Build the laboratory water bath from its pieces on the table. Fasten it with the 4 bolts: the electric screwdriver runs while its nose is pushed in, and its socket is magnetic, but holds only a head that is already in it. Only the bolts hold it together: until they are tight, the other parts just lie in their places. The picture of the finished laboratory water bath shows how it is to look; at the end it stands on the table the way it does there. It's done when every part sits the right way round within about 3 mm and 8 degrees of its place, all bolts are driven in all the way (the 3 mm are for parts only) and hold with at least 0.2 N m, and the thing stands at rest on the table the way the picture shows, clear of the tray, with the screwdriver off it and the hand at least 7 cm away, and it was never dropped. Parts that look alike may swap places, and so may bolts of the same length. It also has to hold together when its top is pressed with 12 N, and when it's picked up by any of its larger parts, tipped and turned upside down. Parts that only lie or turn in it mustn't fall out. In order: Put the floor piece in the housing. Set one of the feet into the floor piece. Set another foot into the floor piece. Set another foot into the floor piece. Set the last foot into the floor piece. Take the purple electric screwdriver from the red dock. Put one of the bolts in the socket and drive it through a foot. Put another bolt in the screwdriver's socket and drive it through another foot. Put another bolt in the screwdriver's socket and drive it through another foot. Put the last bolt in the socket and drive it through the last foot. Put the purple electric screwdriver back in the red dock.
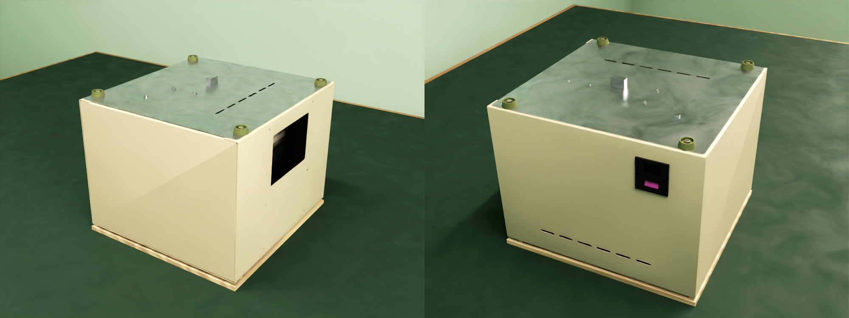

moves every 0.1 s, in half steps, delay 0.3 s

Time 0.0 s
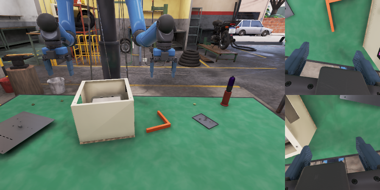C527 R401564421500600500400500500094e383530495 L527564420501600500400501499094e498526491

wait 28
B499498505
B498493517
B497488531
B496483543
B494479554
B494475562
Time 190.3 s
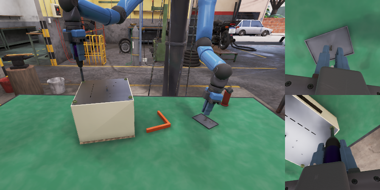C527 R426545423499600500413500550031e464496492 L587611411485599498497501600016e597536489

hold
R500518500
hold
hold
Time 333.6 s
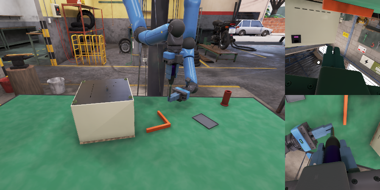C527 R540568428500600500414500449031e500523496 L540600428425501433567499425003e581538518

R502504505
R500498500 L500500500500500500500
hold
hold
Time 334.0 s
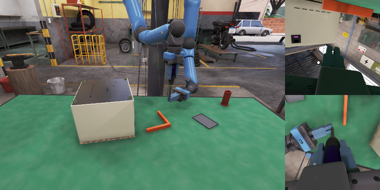C527 R540569428500600500414500449031e500522496 L540600428425501433567499425003e581538518

L499498502
hold
hold
L501498503500500500515
L501498503500500500509
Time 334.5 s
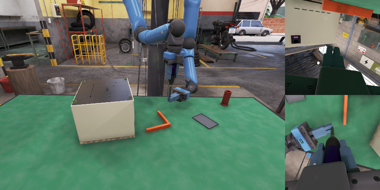C527 R540568428500600501414500449031e500522495 L540601427425502433567499425002e581538518

hold
hold
L500498500
hold
L501500503
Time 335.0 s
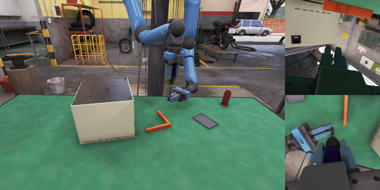C527 R540569428500600500414500449031e500522496 L540600428425502434566499425017e581538518

L504502505
L507504508
L511506510
L512508513
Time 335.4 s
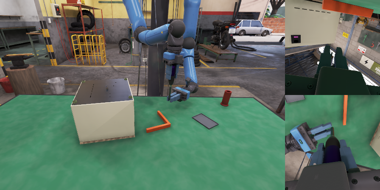C527 R540569428500600500414500449031e500522496 L540600428425502433567499425011e581538518

L510506512
L507504508
L504502505
hold
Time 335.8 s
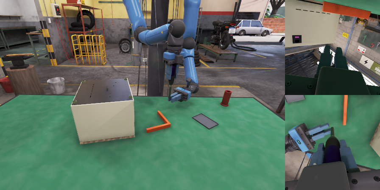C527 R540569428500600500414500449031e500522496 L542602430425502433567499425011e581538519

hold
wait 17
R497492501
R493484501
R480472499498504499500 L502500501
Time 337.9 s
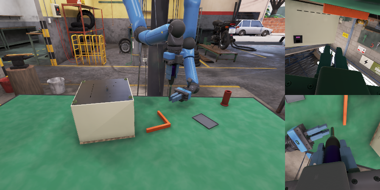C527 R540569428500600500414500449031e500522496 L543602431425502433567499425011e581538519

R462458496495508497500 L503500504
R443448493491510495500 L503498504
R431444490488512494500
R425444489483514494500 L501496503
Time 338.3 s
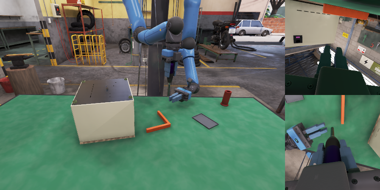C527 R537564427501600499413500450031e499523496 L544603431425502433567499425011e581538519

R421446487479516492500 L501494503
R421448484478516491500 L504494502
R419450483479516494500 L504494502
R414454483481518497500 L503492504
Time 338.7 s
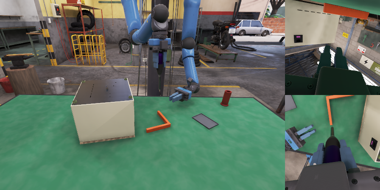C527 R519551425506599485408500461031e489528500 L544602431425502433567499425011e581538520

R412458482486520497500 L501490503
R411464481487520498500 L501490503
R411468481488518501500 L501488503
R410472483491518500500 L503488504
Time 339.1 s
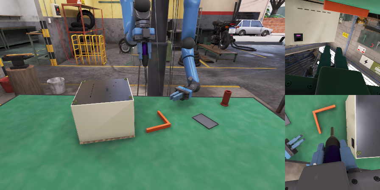C527 R503542421507596471404499472031e484530503 L545601432425502433567499425011e581538522

R408476482493520501500 L503488504
R405480483496520503500 L504486502
R403484484499520502500 L504484500
R404488482499518502500 L502486501
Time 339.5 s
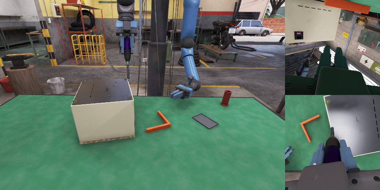C527 R483535417503593463401498486031e477530502 L545598432425502433567499425011e581538525

R406492481501518503500 L501486503
R405494483504518502500 L499484502
R405492483506516501500 L500484500
R407494484506516501500 L500484500
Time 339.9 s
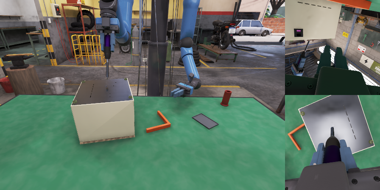C527 R461533413497593463400497501031e470528498 L546595433425502433567499425011e580538528

R406498486509516500500 L500484500
R405500488510516498500 L500486500
R406500486513516497500 L500488500
R406500486515514497500 L502490501
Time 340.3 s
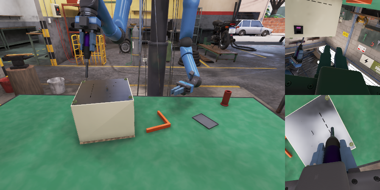C527 R440532410492594468401496514031e462524492 L546592433425502433567499425011e579538531

R407498489518512496500 L502492501
R409498489520512492500 L500492500
R409498489520514492500 L500492500
R412498491517512493500 L500494500
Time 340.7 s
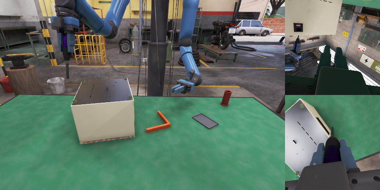C527 R419533407492598480403497524031e452516484 L546589433425502433567499425011e579538533

R419498492514510494500 L500494500
R436498494510508494500
R460496495506506496500 L501498503
R481496497 L501498503
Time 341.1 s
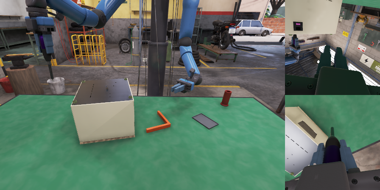C527 R398533405498600496406499533031e439501475 L546588432426502433567499425011e579538534

L502498501
R502496501500500500500
hold
hold
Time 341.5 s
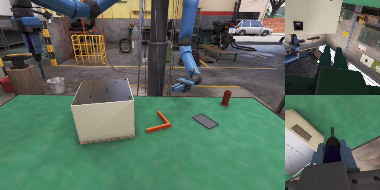C527 R390533404500600500407500537031e431489471 L545588433426502433567499425011e579538534

hold
B499502500
B497506500
B494512500
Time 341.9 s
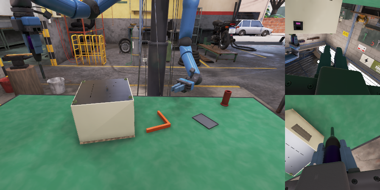C527 R390533404500600500407500537031e431489471 L546588432426502433567499425011e579538534

B491519500
L505498503499500502500 B488525500
B485530500
B483535501
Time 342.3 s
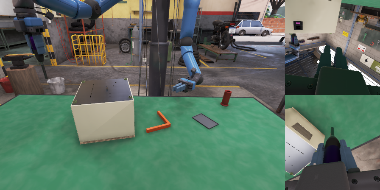C527 R393534405500600500407500537031e434489472 L549588434426502433567499425011e582538535

B481540501
B480543500
B478545500
B477547500
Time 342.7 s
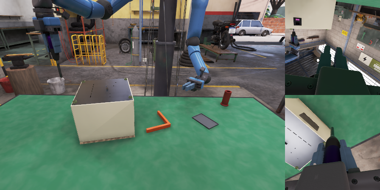C527 R412533410500600500407500536031e453489478 L567588439426502433567499426011e601538541

B477549501
B477549501
B476548500
B477548500
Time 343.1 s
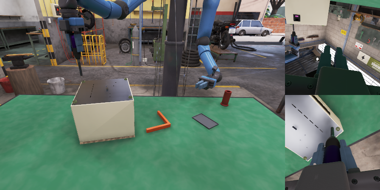C527 R431533417500600500407500536031e470489483 L586588446426502433567499426011e617538547

B478546501
B480542500
L500500500 B481539500
B483536500
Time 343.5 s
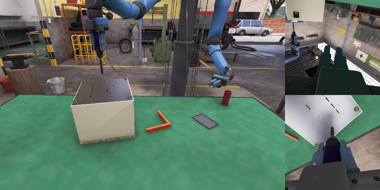C527 R455533424500600500407500536031e493489490 L610587453426501433567499426011e640538554

B485530501
B488525500
B491519500
B494513500
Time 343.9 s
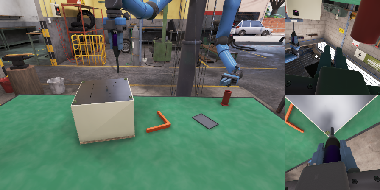C527 R473533430500600500407500536031e511489496 L628588459426501433567500426011e659538560

B497507501
hold
hold
hold
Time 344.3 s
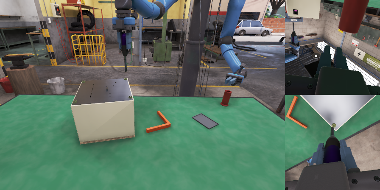C527 R481533432500600500407500536031e521489499 L636588462426501433567500426011e668538563

hold
hold
hold
hold
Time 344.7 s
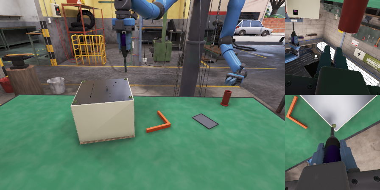C527 R480534432500600500407500536031e521489499 L636588461426502433567499426011e669538563

hold
hold
hold
hold
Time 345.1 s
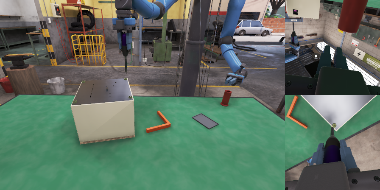C527 R481533432500600500407500536031e522489499 L636588462426501433567499426011e669538563

hold
hold
hold
hold
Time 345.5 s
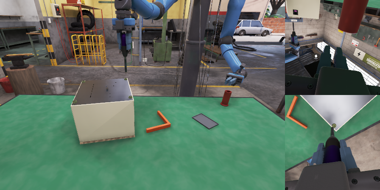C527 R481533432500600500407500536031e521489499 L636588461426501433567499426011e669538563

hold
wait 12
R500500500
R499504502
R498510504
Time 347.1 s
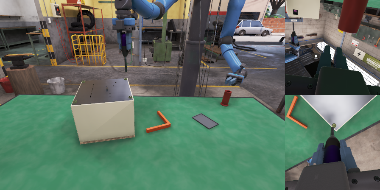C527 R481533432500600500407500536031e521489499 L636588461426501433567499426011e669538563

R498514504
R498514504
R498512504
R499508502
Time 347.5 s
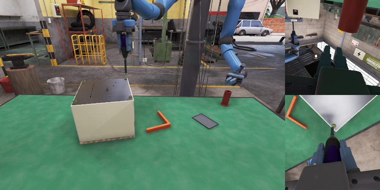C527 R480536432500600500407500536031e521490500 L636588461426501433567499426011e669538563

hold
R500498500
hold
hold
